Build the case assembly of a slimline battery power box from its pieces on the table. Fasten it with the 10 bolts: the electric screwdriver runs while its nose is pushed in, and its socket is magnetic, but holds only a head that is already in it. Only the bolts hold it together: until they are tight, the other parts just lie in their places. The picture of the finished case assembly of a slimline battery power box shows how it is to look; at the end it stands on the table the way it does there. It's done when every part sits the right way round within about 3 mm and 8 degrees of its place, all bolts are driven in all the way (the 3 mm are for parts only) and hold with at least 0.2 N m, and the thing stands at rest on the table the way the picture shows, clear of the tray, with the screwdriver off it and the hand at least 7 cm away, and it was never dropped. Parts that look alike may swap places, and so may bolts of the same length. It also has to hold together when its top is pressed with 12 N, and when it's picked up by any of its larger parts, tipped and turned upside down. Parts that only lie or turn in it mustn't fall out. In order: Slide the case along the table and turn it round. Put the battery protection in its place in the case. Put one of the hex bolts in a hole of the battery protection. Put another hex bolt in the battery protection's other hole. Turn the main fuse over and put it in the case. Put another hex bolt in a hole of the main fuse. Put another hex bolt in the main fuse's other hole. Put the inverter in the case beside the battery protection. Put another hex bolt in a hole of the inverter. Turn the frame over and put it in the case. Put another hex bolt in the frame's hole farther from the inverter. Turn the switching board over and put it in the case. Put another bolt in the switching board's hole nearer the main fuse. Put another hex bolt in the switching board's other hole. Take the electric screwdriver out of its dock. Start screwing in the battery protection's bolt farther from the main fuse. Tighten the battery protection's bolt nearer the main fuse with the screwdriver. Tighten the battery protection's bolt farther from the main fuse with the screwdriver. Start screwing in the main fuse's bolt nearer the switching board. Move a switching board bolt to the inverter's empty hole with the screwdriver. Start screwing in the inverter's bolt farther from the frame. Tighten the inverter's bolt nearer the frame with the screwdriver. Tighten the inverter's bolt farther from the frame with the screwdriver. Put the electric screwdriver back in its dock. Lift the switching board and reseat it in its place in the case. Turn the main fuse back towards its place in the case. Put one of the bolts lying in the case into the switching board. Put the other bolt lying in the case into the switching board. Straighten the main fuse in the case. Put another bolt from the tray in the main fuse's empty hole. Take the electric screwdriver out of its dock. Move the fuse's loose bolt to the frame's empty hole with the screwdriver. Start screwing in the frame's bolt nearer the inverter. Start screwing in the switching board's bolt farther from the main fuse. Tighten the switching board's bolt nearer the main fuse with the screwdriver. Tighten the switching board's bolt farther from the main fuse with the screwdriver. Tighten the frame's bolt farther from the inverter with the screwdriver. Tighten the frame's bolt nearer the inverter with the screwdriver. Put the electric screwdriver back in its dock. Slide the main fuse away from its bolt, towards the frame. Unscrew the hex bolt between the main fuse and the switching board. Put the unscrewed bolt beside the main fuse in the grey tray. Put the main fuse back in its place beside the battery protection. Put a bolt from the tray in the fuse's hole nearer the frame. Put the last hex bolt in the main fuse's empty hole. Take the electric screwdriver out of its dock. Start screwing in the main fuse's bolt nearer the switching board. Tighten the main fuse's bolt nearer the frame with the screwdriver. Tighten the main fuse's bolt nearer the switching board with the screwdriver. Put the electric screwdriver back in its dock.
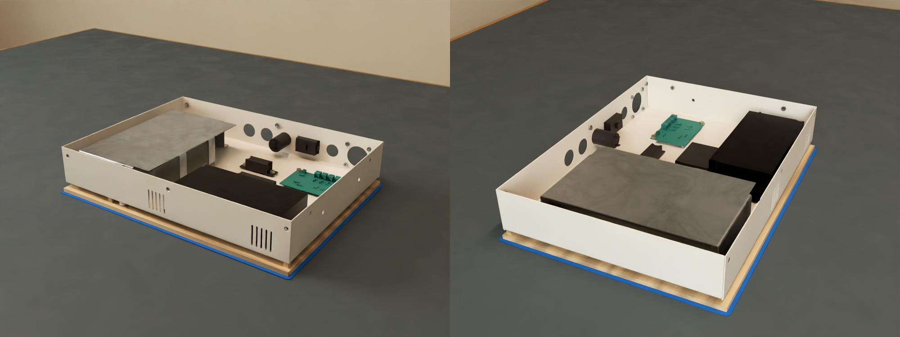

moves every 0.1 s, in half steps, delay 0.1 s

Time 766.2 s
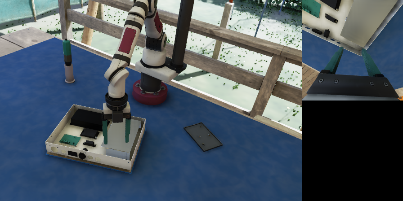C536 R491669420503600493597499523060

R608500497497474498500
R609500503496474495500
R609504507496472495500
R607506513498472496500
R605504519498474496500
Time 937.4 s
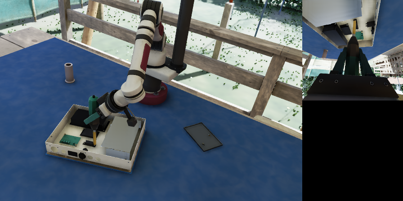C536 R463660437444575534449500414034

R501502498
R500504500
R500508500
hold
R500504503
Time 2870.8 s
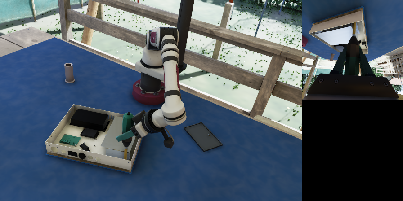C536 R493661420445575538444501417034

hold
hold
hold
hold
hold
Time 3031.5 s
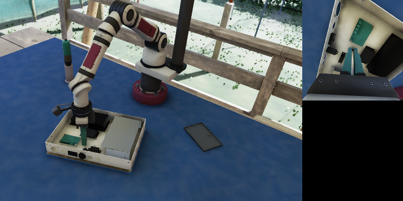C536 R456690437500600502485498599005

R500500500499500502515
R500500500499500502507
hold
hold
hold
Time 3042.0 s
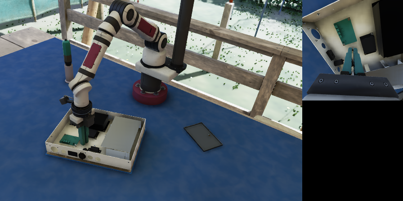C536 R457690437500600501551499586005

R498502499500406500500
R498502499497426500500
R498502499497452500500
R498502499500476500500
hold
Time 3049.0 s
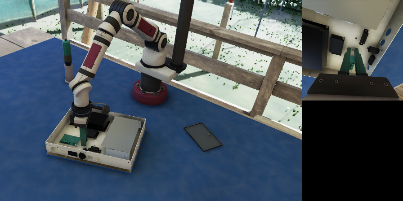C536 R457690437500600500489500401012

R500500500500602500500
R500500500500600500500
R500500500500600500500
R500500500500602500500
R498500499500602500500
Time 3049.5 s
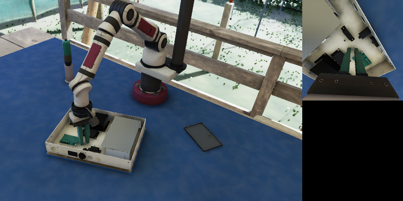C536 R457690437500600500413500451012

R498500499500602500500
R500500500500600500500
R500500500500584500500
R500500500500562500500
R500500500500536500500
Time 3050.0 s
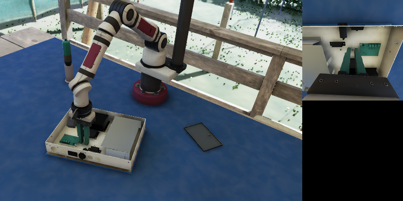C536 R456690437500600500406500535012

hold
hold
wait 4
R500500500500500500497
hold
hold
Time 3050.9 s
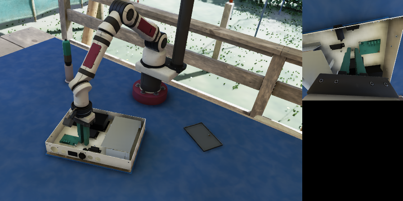C536 R456690437499600500410500544012

R500500500500500500497
hold
hold
R500500500
hold
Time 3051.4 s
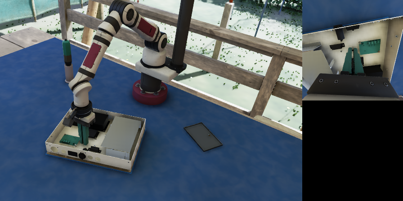C536 R456690437499600500410500544005

hold
R500500500500500500505
hold
hold
hold
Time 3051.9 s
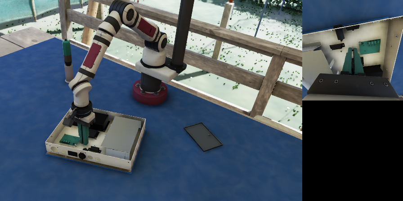C536 R456690437499600500410500544005

hold
hold
hold
hold
hold
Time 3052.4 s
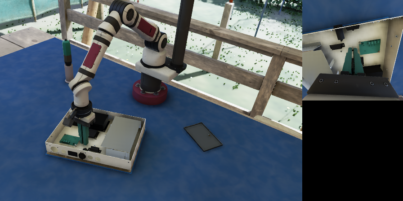C536 R456690437499600500410500544005

hold
hold
hold
R500500500500488500500
R500500500500468500500
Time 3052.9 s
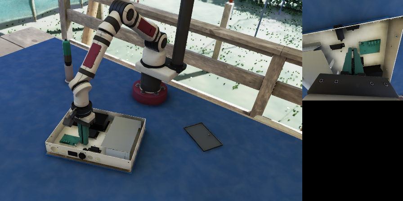C536 R456690437499600500410500544005

R500500500500444500500
R500500500500418500500
R500500500500404500500
R500500500500400500500
R499500502500400500500
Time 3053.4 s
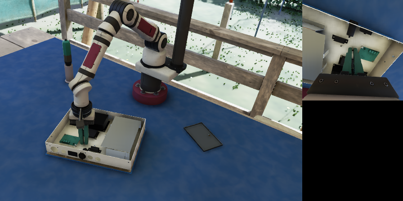C536 R456690437500600500401500486005

R499500502498398499500
R500502500500398500500
R500502500499400502500
R500502500499398502500
R499500502500398500500
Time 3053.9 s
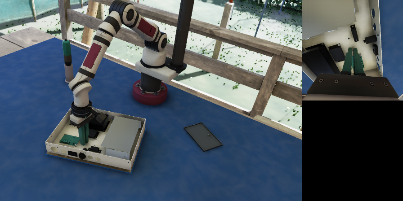C536 R457690437501600499453500412005

R497500500500400500500
R498500499500400500500
R498500499500398500500
R498500499499398502500
R498500499499398502500
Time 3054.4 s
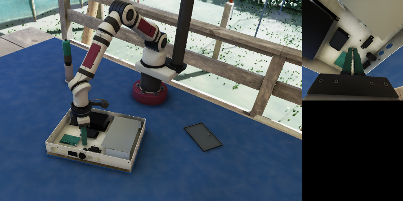C536 R457690437502600501545500411005

R498500499499398502500
R498500499497400500500
R498500499497400500500
R498500499499398502500
R498500499499398502500
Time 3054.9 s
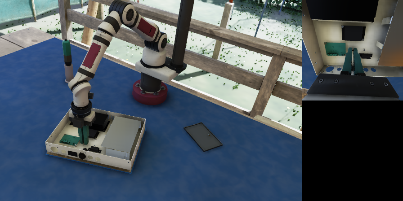C536 R457690437501600501599499484005

R498500499500400500500
R500500497500400500500
R500500497499400502500
R501500498497398500500
R501500498497398500500
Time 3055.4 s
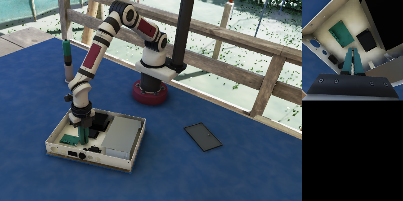C536 R456690437500600502570498571005

R501500498498398499500
R501502498498410499500
R500502500498430499500
R500502500498456499500
R500502500500482500500
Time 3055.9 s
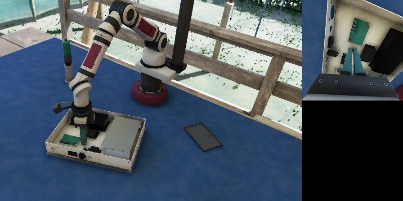C536 R456690437499600501493499600005

hold
hold
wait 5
R500500500
hold
hold
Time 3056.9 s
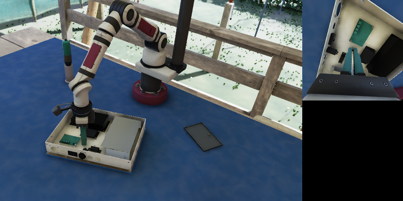C536 R456690437499600501485499599005

R500498500
hold
hold
hold
hold
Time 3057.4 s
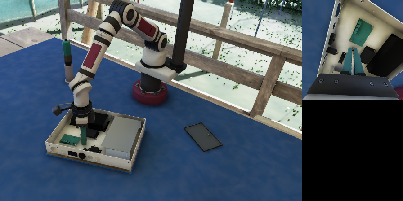C536 R456690437499600501485499599005

hold
hold
hold
hold
hold
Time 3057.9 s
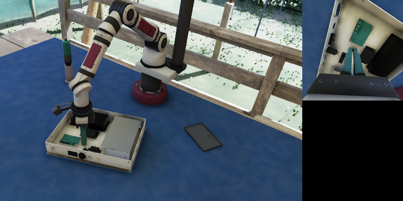C536 R456690437499600501485499599005

hold
R500500500
R500500500500500500515
R500502500500500500507
hold
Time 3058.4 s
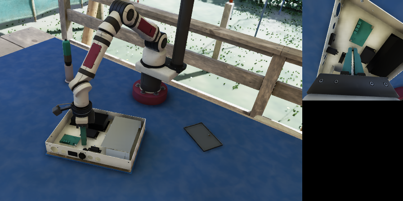C536 R456690437499600501485499599005

hold
hold
hold
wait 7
R500498500
hold
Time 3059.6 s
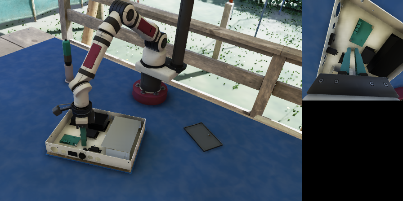C536 R456690437499600501485499599012

hold
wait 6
R500500500500502500500
R500500500500520500500
R500500500500544500500
R500498500500570500500
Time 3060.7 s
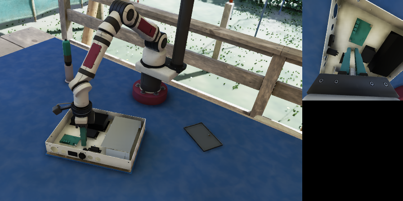C536 R456690437499600501496499600012

R500498500500590500500
R500500500500600500500
R500502500502602501500
R500500500503602500500
R501500498501600498500
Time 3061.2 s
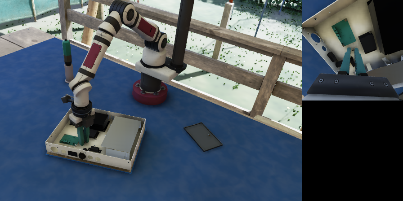C536 R456690437500600502573499568012

R500500500500600500500
R502500501500602500500
R502500501500602500500
R500500500502602501500
R500500500503600500500
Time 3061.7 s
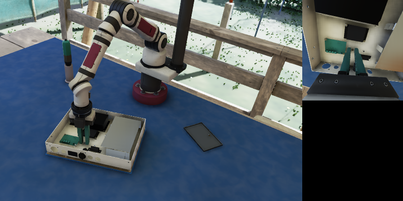C536 R457690437501600501598499480012

R500502500501600498500
R500502500500602500500
R502500501500602500500
R500498500500600500500
R497500500500600500500
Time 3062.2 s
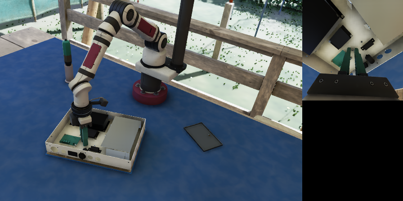C536 R457690437501600500541500409012

R499500502500602500500
R500500500500602500500
R501498498500602500500
R500500500500600500500
R500500500500600500500
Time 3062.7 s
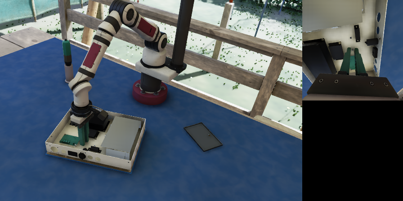C536 R457690437501600499449500414012

R500500500500602500500
R500500500500602500500
R500500500501602498500
R500500500501600498500
R500500500502596501500
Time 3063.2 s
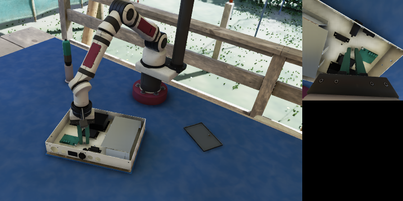C536 R456690437500600500400500491012

R500500500502580501500
R500500500500558500500
R498500499500532500500
hold
hold
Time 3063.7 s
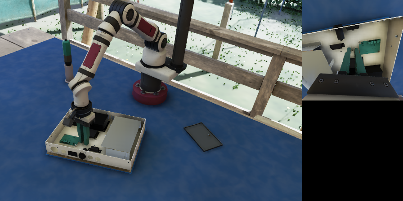C536 R456690437500600500411500545012

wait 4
R500500500500500500497
hold
hold
R500500500500500500497
hold
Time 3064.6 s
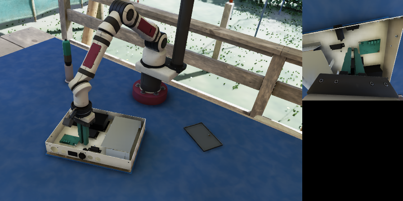C536 R456690437500600500410499544007

hold
hold
hold
R500500500499500502505
hold
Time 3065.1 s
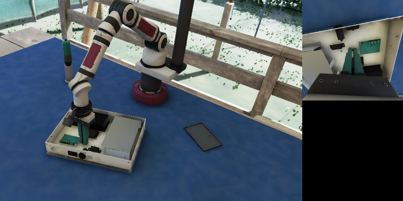C536 R456690437500600500410500544005

hold
hold
hold
hold
hold
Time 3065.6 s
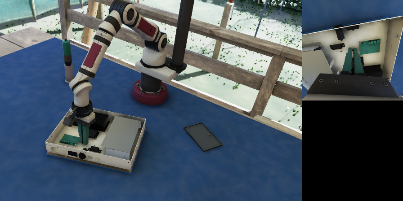C536 R456690437499600500410499544005

hold
hold
hold
hold
hold
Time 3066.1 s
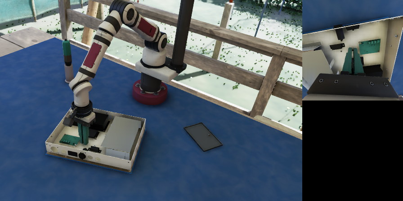C536 R456690437499600500410499544005

R500500500500488500500
R500500500500468500500
R500500500500444500500
R500500500500418500500
R500500500500404500500
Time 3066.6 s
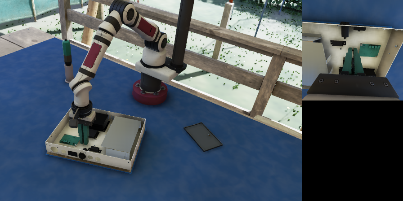C536 R456690437499600500401499514005

R500502500500400500500
R500502500500400500500
R500502500500398500500
R500502500500398500500
R500500500500398500500
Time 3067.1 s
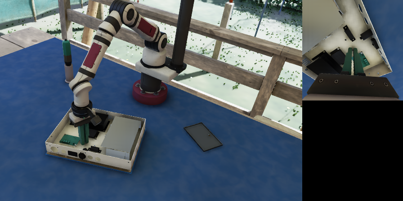C536 R457690437500600500430500428005

R500500500498400499500
R500500500498400499500
R500500500500398500500
R500502500500398500500
R498502499500400500500
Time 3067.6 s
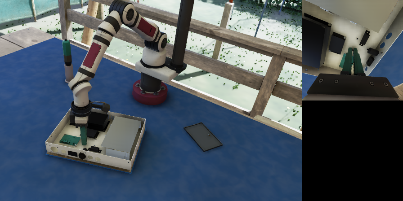C536 R457689437501600500518500402005

R498502499500400500500
R498502499499398502500
R498502499497398500500
R498502499499398502500
R498502499499398502500
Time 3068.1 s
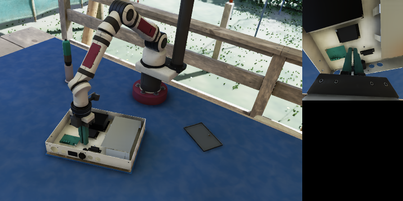C536 R457689437502600501590499457005

R500502500499400502500
R500500500498400499500
R500500500500398500500
R500500500500398500500
R500500500497400500500
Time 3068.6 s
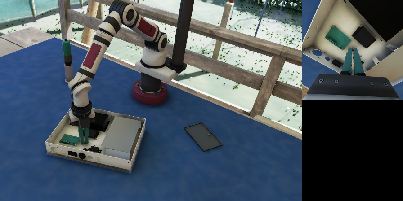C536 R457689437500600502587499549005

R500500500498398499500
R500500500500398500500
R500500500499398502500
R500500500499410502500
R500500500500432500500
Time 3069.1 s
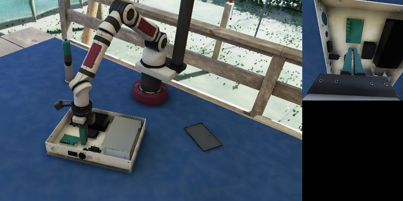C536 R456689437499600501512499599005

R500500500500456500500
hold
R500500500500496500500
hold
hold
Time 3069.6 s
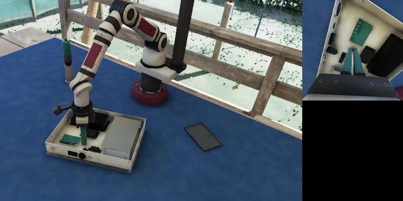C536 R456689437499600501485499599005

hold
hold
hold
hold
hold
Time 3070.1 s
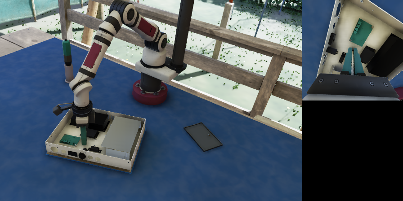C536 R456689437499600501485499599005

R498498499
hold
hold
R500496500
hold
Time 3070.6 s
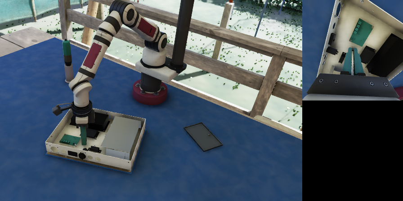C536 R456689437499600501485499599005

hold
hold
hold
hold
hold
